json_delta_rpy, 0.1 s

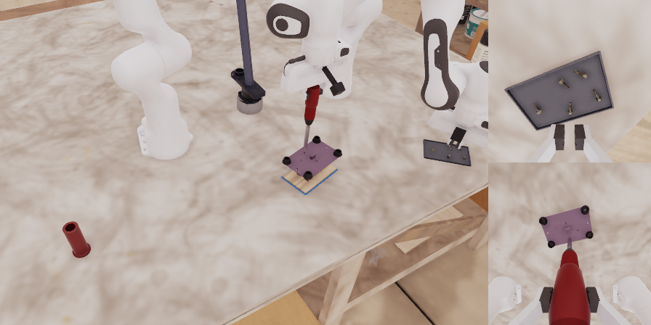R 378 -15 1060, 0 0 -100, 0 -100 0, 37. L 570 453 820, 0 0 -100, 92 40 0, 11. Camera 1107 -635 1705, -63 34 -70, 48 88 0

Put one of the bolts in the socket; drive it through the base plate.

{"right": {"position": {"x": 0.0, "y": 0.0, "z": -2.1}, "grip": 0.34}}
